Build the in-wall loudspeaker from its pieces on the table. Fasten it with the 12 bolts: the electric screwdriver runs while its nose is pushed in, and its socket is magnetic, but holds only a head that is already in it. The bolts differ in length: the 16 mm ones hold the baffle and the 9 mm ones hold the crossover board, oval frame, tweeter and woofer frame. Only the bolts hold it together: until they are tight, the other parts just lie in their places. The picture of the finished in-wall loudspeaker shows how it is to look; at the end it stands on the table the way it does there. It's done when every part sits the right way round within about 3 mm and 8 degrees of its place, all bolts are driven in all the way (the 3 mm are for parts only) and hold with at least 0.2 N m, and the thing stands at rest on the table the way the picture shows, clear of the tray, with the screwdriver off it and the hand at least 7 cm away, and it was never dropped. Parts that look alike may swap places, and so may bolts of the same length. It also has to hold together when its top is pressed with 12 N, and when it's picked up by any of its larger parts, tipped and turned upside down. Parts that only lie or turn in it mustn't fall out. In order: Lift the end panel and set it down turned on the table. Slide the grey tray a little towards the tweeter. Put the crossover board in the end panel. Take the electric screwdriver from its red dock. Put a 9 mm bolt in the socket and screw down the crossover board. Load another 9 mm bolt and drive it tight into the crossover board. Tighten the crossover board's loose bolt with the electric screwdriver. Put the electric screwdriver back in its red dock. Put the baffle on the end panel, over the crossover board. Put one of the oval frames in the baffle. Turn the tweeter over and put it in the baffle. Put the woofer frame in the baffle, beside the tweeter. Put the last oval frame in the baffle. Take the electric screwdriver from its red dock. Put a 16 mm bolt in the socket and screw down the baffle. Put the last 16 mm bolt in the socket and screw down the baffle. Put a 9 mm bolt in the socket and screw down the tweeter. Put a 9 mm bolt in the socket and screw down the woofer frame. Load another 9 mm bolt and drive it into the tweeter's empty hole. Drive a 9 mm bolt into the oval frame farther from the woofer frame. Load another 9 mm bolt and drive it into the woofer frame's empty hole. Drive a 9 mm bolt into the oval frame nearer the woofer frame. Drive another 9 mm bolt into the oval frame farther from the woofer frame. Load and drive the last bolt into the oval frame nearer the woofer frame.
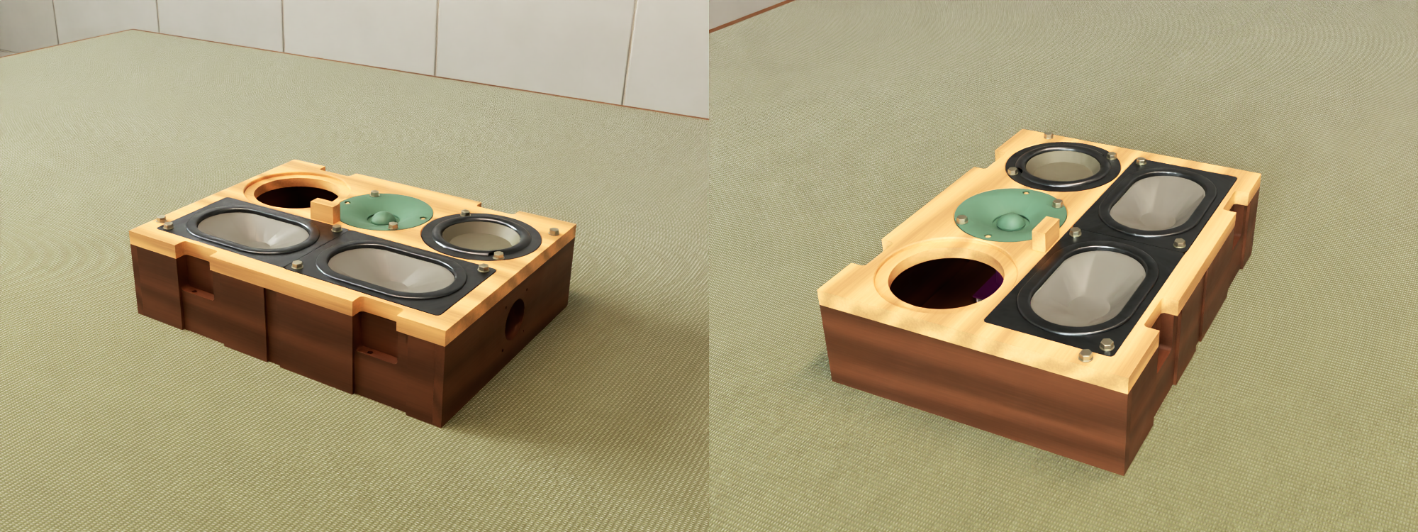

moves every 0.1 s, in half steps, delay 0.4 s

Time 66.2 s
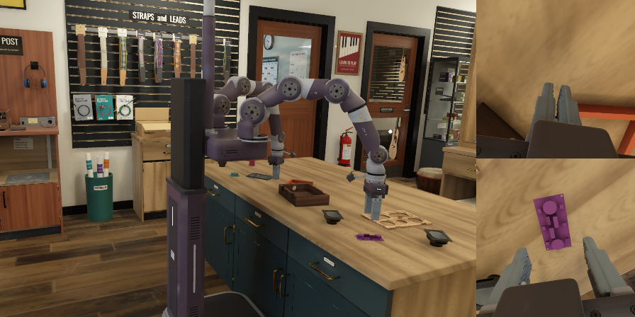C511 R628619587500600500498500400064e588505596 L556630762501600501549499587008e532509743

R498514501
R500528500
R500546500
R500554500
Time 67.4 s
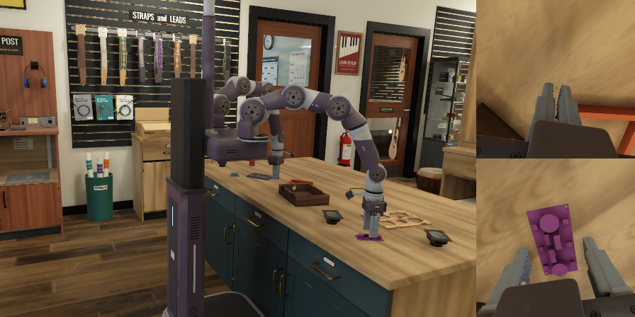C511 R628637588500600500499500400064e590520596 L556630762501600500549499587008e532509743

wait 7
R498500501
R498504501
R498508501500502500500
R498510501
R500510500
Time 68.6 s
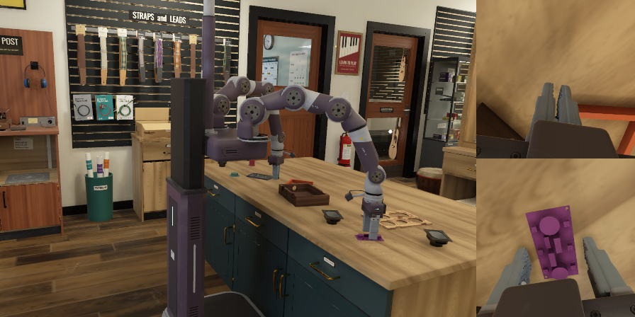C511 R628638588500600500499500400064e591522596 L556630762501600500549499587008e532509743

R500506500
R498504501
hold
hold
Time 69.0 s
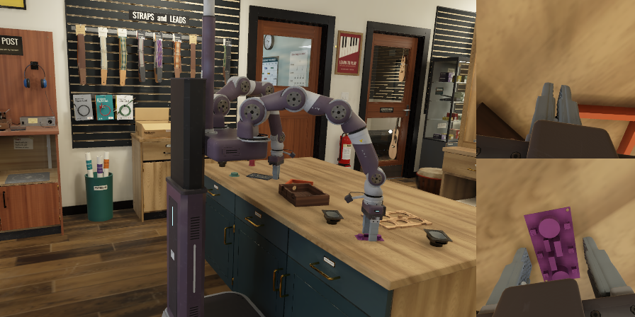C511 R628640588500600500498500400064e591524596 L556630762501600500549499587008e532509743

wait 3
R497500499500500500496
hold
R498500501500500500496
hold
R498500501500500500496
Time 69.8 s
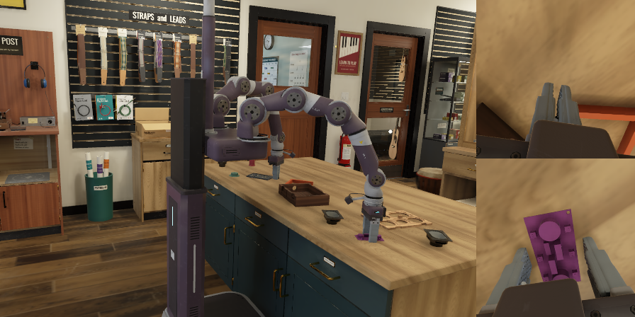C511 R628641588500600500498500400064e591525596 L556630762501600500549499587008e532509743

hold
R498500501500500500496
hold
R498500501500500500496
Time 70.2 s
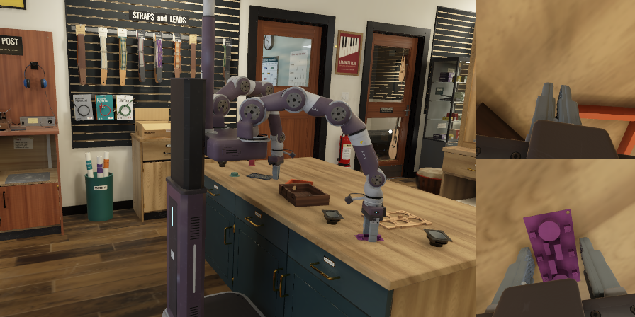C511 R628641588500600500498500400056e591525596 L555630762501600500549499587008e532509743

hold
R498500501500500500496
hold
hold
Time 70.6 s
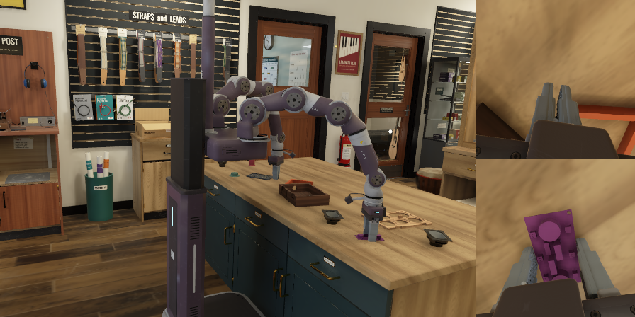C511 R628641588500600500498500400049e591525596 L555630762501600500549499587008e532509743

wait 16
R496494499
R496476499
R499454503499498498500
R494436513500490500500
R486436528501478502500
R479452549501462502500
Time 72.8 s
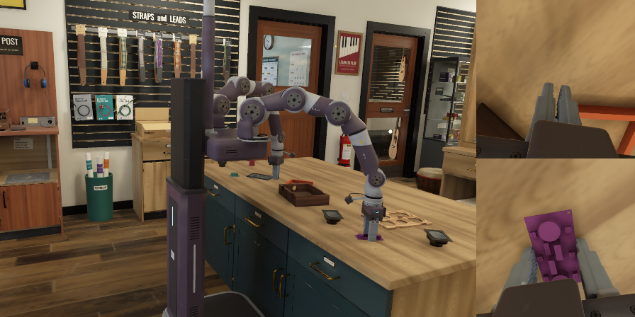C511 R628641588500600500498500400048e591525596 L556630762501600500549499587008e532509743

R475472568500450500500
R470486574501444502500
R472492573501442502500
R472496573501442502500
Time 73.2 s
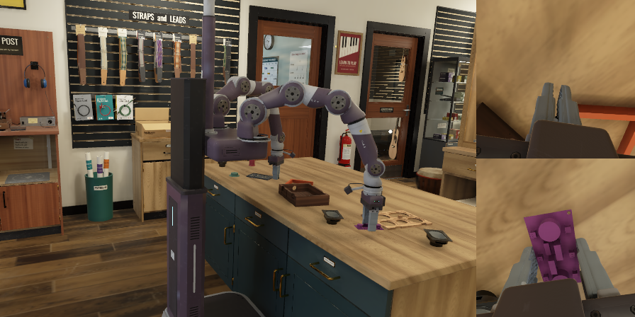C511 R627631589501600500503500400048e590514598 L556630762501600500549499587008e532509743

R471496571500442500500
R471496571500442500500
R471494571501442502500
R473494569501444502500
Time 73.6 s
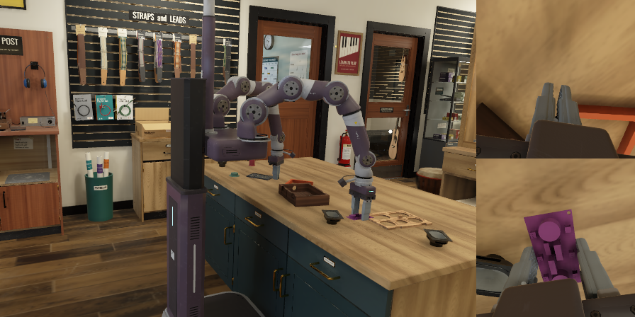C511 R622626605500600500543500410048e589507607 L556630762501600500549499587008e532509743

R472496567501444502500
R473496569500444500500
R473494569500444500500
R472496567501442502500
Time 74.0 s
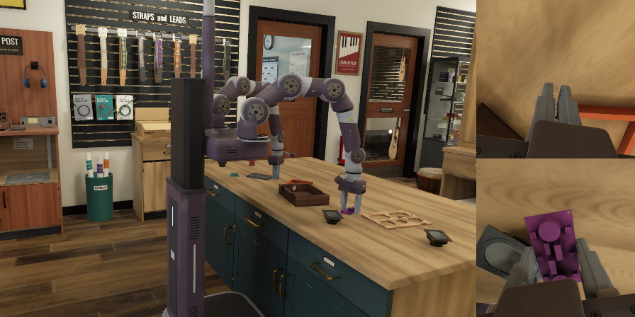C511 R616625620500600499577499436048e587505618 L555630762501600500549499587008e532509743

R474496566501442502500
R474496566501444502500
R475494568501444502500
R475496568501444502500
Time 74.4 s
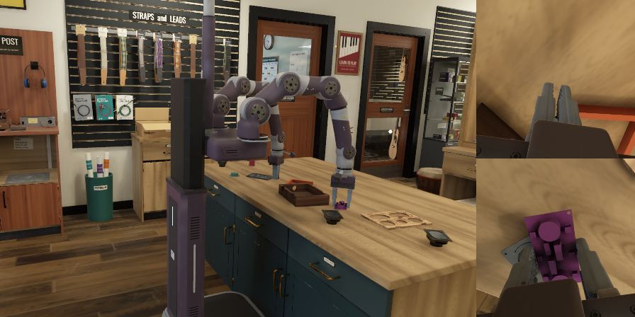C511 R612625632500600498594500467048e585503629 L555630762501600500549499587008e532509743

R474496566501444502500
R474496566500442500500
R474494566500442500500
R474494566501444502500
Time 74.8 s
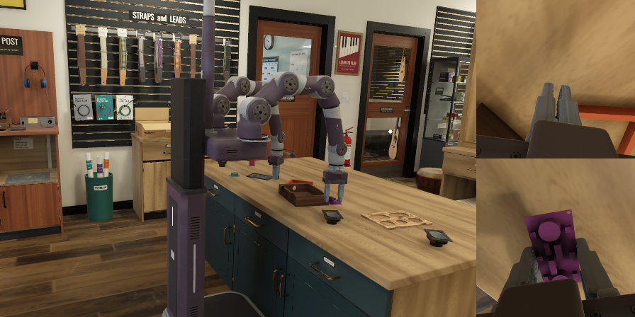C511 R606624648499600498599501513048e581502639 L555630762501600500549499587008e532509743

R472494567501444502500
R472494567501444502500
R473494569501442502500
R473496570501442502500
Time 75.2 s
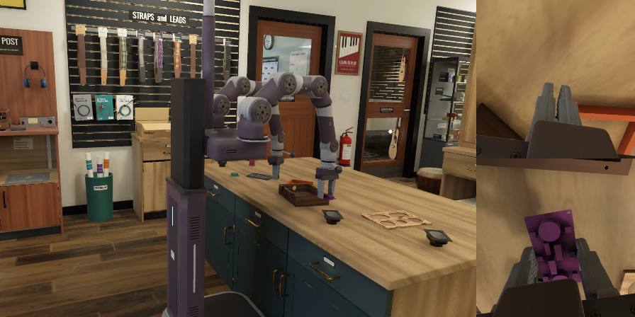C511 R601624662500600497585502552048e577502650 L555630762501600500549499587008e532509743

R473496570501444502500
R473496570503444501500
R473496569501444502500
R471496571501444502500
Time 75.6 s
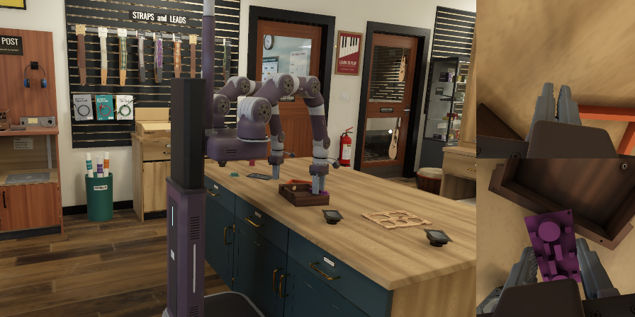C511 R596623677500600496556503582048e571503659 L555630762501600500549499587008e532509743

R474500572501444502500
R475518568501446502500
R477538556500456500500
R484554535502472499500
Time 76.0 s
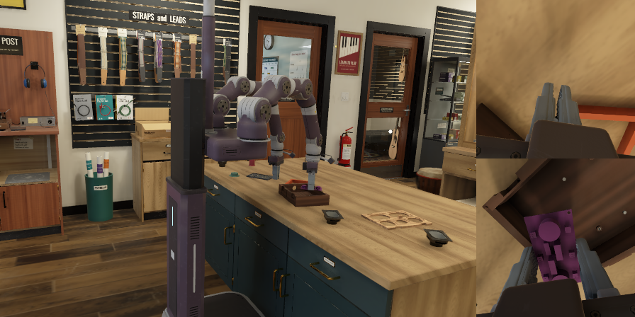C511 R590622692500600496518504598048e565505667 L555630762501600500549499587008e532509743

R494558513
R498548501503498501500
R501532497
R501516496
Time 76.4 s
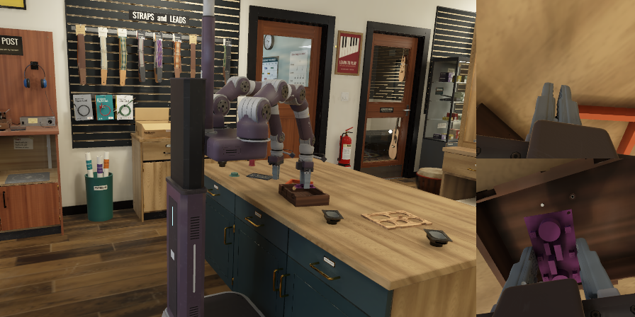C511 R586625705501600495484505599048e560513675 L555630762501600500549499587008e532509743

hold
hold
hold
R499498498
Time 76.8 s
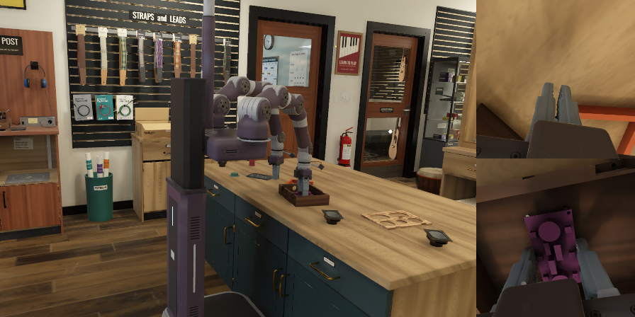C511 R584636708500600495475505597048e560523677 L555630762501600500549499587008e532509743

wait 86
R499500496
R501506496499500498500
R500510494499498496500
hold
hold
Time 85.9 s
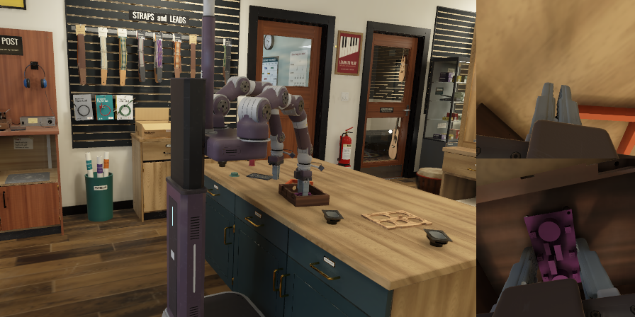C511 R584637708501600496475504597048e560523677 L555630762501600500549499587008e532509743

hold
hold
hold
hold
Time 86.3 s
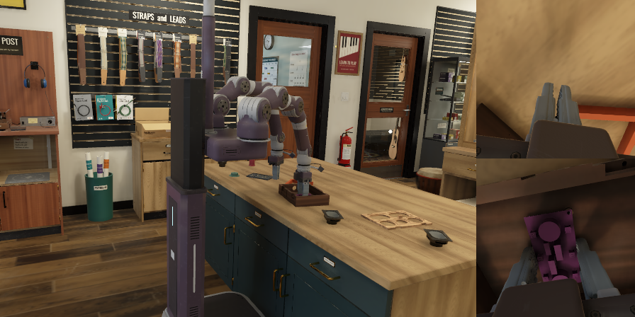C511 R584639708502600495475505597048e560524677 L555630762501600500549499587008e532509743

hold
R499498498500500500515
R499498498500500500510
hold
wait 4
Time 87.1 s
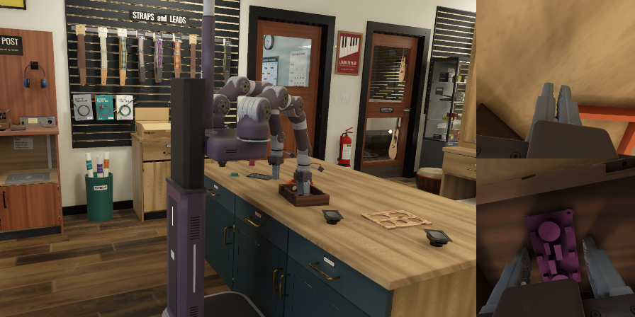C511 R584638708502600495475506597059e560524677 L555630762501600500549499587008e532509743

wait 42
R499484498
R501464496
R502442493502506499500
R504428486502514499500
R507430472500530500500
R512444456500546500500
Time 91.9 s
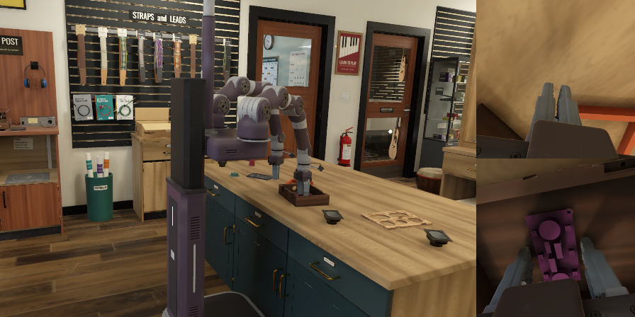C511 R584638708502600495475506597058e560524677 L555630762501600500549499587008e532509743

R516458448500556500500
R517468445502558499500
R517470445501558497500
R515472446499558498500
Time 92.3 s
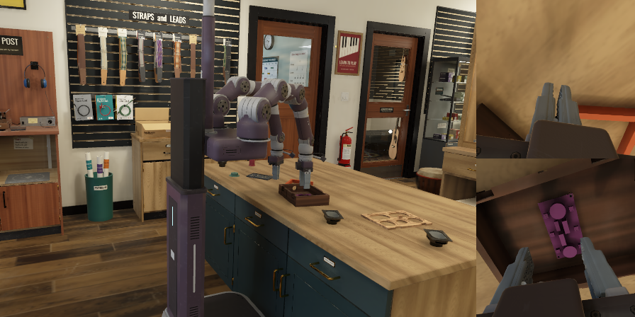C511 R586623704502600496490505599058e560511674 L555630762501600500549499587008e532509743

R514470449500558500500
R514472449500558500500
R517472450500556500500
R517472450499556498500
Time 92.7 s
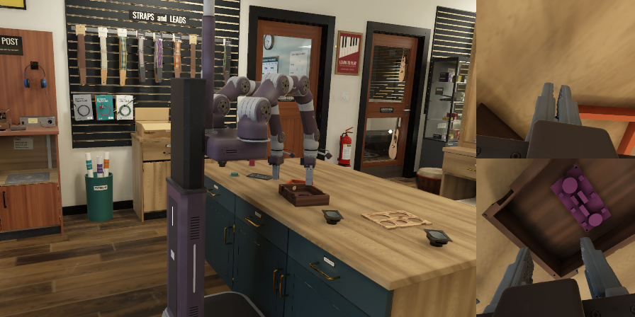C511 R589617693502600497531503595058e563501668 L555630762501600500549499587008e532509743

R514472449499556498500
R514472449502558499500
R515472451502558499500
R515472451499556498500
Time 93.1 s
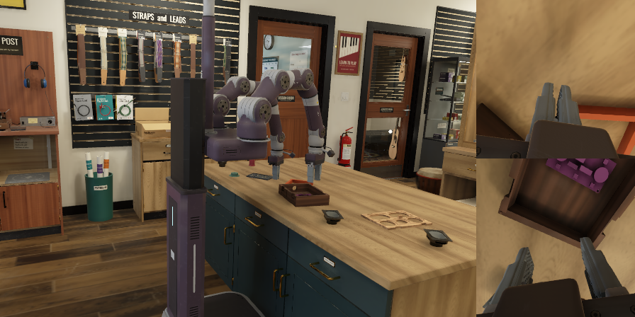C511 R593611683500600497567502575058e565495661 L555630762501600500549499587008e532509743

R513474451499556498500
R515472451500556500500
R515472451500556500500
R515474452500556500500
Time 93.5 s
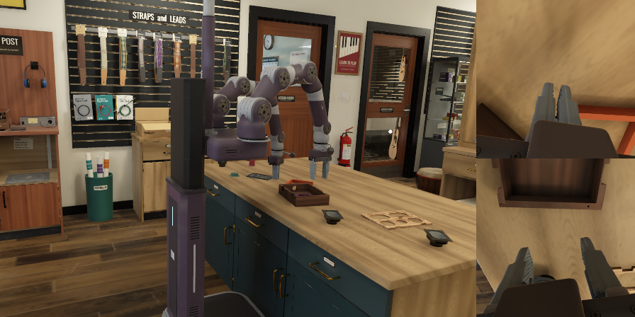C511 R595606674500600498589501545058e567489653 L555630762501600500549499587008e532509743

R515474451500558500500
R515472451500558500500
R513474451499556498500
R515472452499556498500
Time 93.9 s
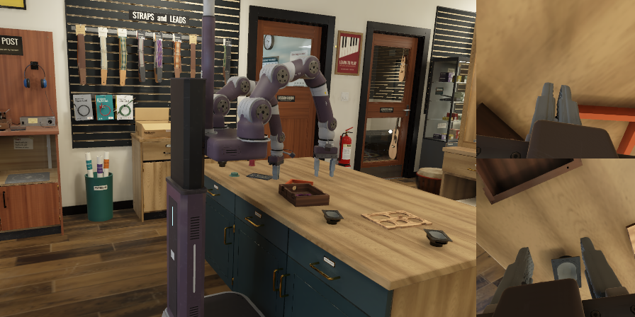C511 R599600663500600498600500501058e568483646 L555630762501600500549499587008e532509743

R514472453500556500500
R514472453500556500500
R514472453500556500500
R514472455500556500500
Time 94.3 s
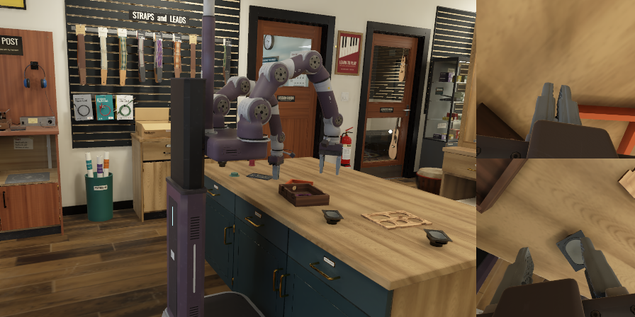C511 R602595653500600498592499460058e568479638 L555630762501600500549499587008e532509743

R514472455500556500500
R514474455499552498500
R512478460500546500500
R509482465500540500500
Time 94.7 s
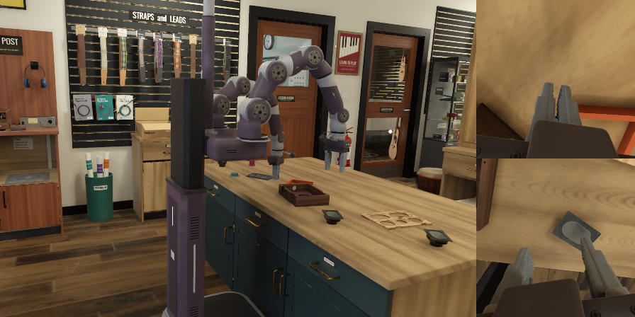C511 R605589643500600499568500426058e567475631 L555630762501600500549499587008e532509743

R508486474500530500500
R504490482500520500500
R501492491500512500500
R499496496
